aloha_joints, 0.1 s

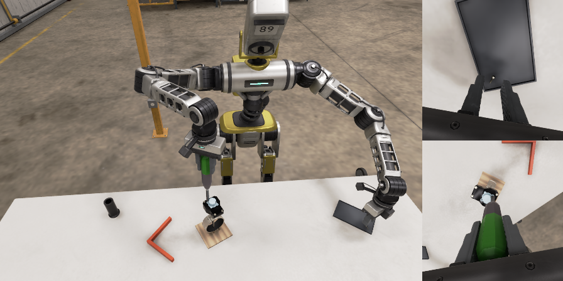R joints 119 42 -108 87 -69 93 67, 484 -231 369, 1 -1 -100, -42 -91 0, 30. L joints 59 47 -74 58 -104 73 -145, 513 394 47, 0 -1 -100, -42 91 -1, 26. Torso joints 457. Base. Camera 1019 -227 944, -76 2 -65, 5 100 -3
[1.030, 0.820, -1.291, 1.021, -1.817, 1.277, -2.529, 0.24, 2.073, 0.735, -1.893, 1.515, -1.210, 1.620, 1.167, 0.28, 0.457, 0.000, 0.000, 0.000]

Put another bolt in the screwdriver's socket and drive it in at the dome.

[1.030, 0.821, -1.291, 1.021, -1.817, 1.277, -2.529, 0.24, 2.071, 0.736, -1.893, 1.517, -1.212, 1.618, 1.169, 0.01, 0.457, 0.000, 0.000, 0.000]
